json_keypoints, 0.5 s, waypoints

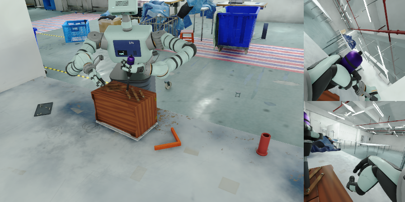R 677 3 257, 17 67 -72, 97 4 26, 4, tips 15 27 91, 15 52 92, 5 36 62. L 626 91 367, -31 -91 29, -94 33 5, 0, tips 11 -37 96, 17 -27 98, 5 -37 68. Base. Camera 1683 390 750, -86 -13 -49, -13 99 -4
{"right": {"points": [656.5, -77.5, 343.5, 665.1, 2.7, 253.8, 688.5, 3.5, 260.1], "thumb": [14.9, 27.2, 90.7], "index": [15.1, 52.1, 91.9], "middle": [4.9, 36.1, 62.2]}, "left": {"points": [662.6, 200.1, 332.6, 616.2, 94.5, 367.3, 635.0, 87.8, 366.4], "thumb": [10.9, -37.3, 96.1], "index": [16.9, -27.0, 97.9], "middle": [4.8, -36.8, 68.2]}, "base": [0.0, 0.0, 0.000]}

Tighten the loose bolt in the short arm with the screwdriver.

{"right": {"points": [656.5, -77.4, 343.5, 665.0, 2.8, 253.8, 688.7, 3.6, 260.1], "thumb": [15.0, 27.6, 90.7], "index": [15.1, 51.9, 91.8], "middle": [4.8, 36.4, 61.8]}, "left": {"points": [662.1, 200.0, 326.3, 615.7, 94.4, 360.7, 634.5, 87.7, 359.7], "thumb": [25.0, -52.1, 90.2], "index": [20.9, -8.0, 81.9], "middle": [5.1, -36.3, 62.0]}, "base": [0.0, -0.1, 0.000]}
